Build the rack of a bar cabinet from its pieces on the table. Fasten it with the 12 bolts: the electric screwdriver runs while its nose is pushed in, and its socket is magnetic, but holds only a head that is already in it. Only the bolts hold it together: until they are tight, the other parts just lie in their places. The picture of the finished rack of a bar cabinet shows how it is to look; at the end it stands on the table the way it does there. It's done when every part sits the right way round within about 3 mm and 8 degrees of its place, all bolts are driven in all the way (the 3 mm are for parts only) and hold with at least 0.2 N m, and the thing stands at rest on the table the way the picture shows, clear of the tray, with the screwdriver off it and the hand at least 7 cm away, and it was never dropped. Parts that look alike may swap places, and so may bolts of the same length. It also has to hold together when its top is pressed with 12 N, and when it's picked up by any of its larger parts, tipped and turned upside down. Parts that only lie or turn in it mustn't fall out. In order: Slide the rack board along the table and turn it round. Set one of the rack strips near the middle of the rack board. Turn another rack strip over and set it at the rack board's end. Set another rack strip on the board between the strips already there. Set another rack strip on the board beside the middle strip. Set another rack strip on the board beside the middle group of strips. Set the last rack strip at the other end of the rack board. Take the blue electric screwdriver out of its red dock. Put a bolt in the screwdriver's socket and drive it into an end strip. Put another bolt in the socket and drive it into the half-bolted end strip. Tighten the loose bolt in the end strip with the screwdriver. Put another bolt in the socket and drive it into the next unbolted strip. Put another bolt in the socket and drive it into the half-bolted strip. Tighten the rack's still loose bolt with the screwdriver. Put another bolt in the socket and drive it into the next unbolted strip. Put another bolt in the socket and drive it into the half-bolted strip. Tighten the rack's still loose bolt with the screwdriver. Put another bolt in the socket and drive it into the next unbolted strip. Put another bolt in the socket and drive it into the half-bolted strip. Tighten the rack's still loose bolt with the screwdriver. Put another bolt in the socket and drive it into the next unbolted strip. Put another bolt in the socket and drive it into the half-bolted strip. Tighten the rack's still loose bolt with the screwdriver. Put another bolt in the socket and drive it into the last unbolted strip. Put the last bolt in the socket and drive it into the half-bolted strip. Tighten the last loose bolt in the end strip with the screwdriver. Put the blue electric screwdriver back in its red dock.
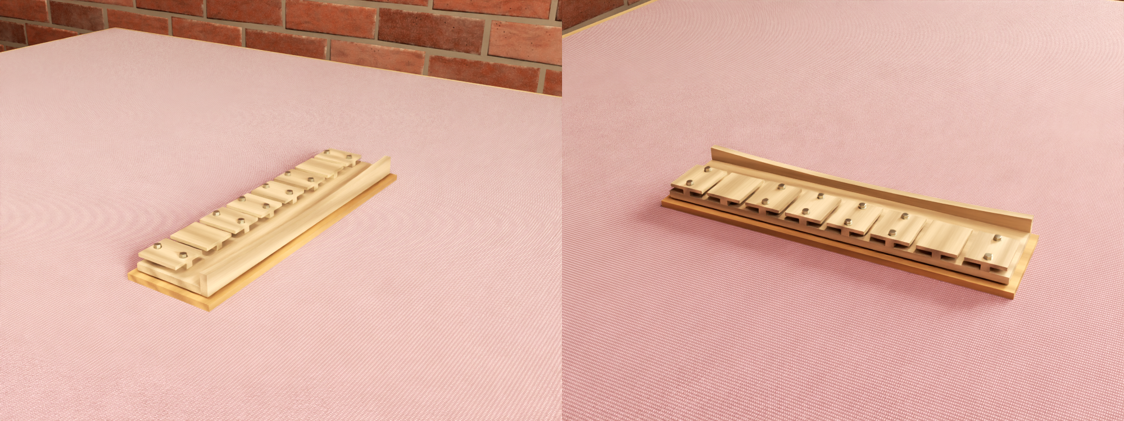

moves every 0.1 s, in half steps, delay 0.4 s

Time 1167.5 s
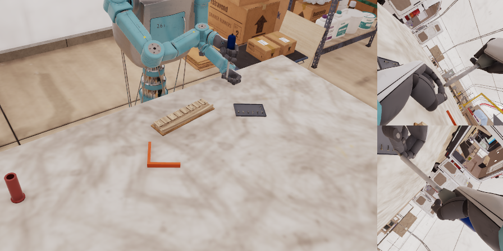C540 R563692602516505401599502516000t537563603i520534573m506533572e476693602 L562729615441476423421502561000t518461606i519448608m507456570e533732726

Rm500511485
L500502500
L500506500
L500508500
L500510500
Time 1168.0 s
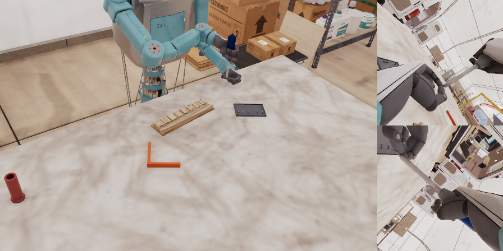C540 R563692602516505401599502516000t537563603i520534573m505533572e476693602 L561728615441476423421502561000t517461607i519448608m507456570e533732726

Rm501511485 L500512500t501498499
L500512500
Ri502512482 L500508500
L500504500t500499499
L500502500
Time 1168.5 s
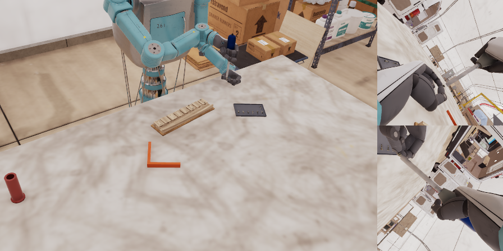C540 R563692602516505401599502516000t537563603i520534573m505533572e476693602 L561730615441476423421502561000t517461607i519448608m507456570e532732725

Rm500511485
hold
hold
hold
hold
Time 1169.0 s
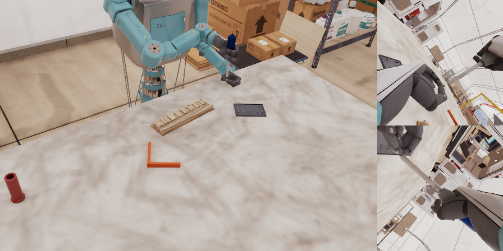C540 R563692602516505401599502516000t537563603i519534573m506533572e476693602 L562732615441476423421502561000t518461606i519448608m507456570e532732725

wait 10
Rm500511484
hold
hold
hold
hold
hold
hold
hold
hold
hold
R495498497
R489496491
R478490486
R468486480
R462482474
R458480472
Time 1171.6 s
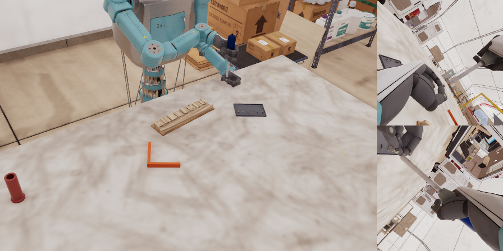C540 R563692602516505401599502516000t537563603i519534573m505533572e475693602 L562732615441476423421502561000t518461606i519448608m507456570e532732725

R460482473
R465484476
R476488482e480492482
R485492490
hold
